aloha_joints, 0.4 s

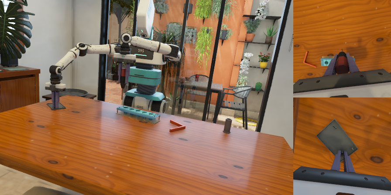R joints 88 44 -127 52 -65 60 171, 549 -452 17, 0 0 -100, -18 98 0, 12. L joints 96 13 -83 72 -86 100 61, 519 49 270, -1 0 -100, 2 -100 0, 34. Torso joints 375. Base. Camera 1725 634 500, -92 -32 -23, -35 93 10
[1.683, 0.227, -1.450, 1.252, -1.505, 1.754, 1.063, 0.27, 1.533, 0.761, -2.209, 0.901, -1.139, 1.050, 2.991, 0.09, 0.375, 0.000, 0.000, 0.000]

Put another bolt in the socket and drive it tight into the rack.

[1.685, 0.225, -1.449, 1.249, -1.504, 1.756, 1.062, 0.00, 1.519, 0.756, -2.205, 0.888, -1.137, 1.045, 2.984, 0.07, 0.375, 0.000, 0.000, 0.000]
